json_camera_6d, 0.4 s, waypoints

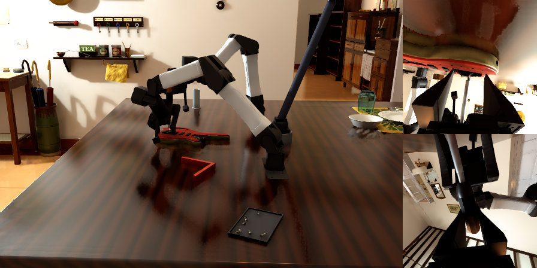R -132 -170 1660, -42 23 -88, 91 11 -41, 27. L -144 -8 1660, 22 42 88, -95 -9 29, 66. Camera 1262, 1 -96 -28
{"right": {"position": [-0.132, -0.170, 1.660], "rotation": [0.000, 0.967, 0.257, 0.907, 0.108, -0.407], "gripper": 0.027}, "left": {"position": [-0.144, -0.008, 1.660], "rotation": [-0.203, 0.902, -0.380, -0.953, -0.093, 0.287], "gripper": 0.066}}

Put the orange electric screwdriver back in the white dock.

{"right": {"position": [-0.132, -0.170, 1.660], "rotation": [0.000, 0.967, 0.254, 0.907, 0.107, -0.407], "gripper": 0.016}, "left": {"position": [-0.144, -0.008, 1.660], "rotation": [-0.203, 0.902, -0.380, -0.953, -0.094, 0.287], "gripper": 0.066}}
